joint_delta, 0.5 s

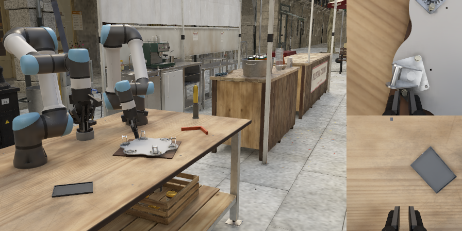R joints -23 -19 122 104 90 -23, 429 -430 232, 0 0 -100, 0 -100 0, 12. L joints 43 7 135 145 102 77, 302 85 47, 18 12 -98, 57 -82 0, 11. Camera 1423 -1412 576, -49 84 -23, 86 50 -2

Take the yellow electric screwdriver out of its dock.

L502456482435498497500
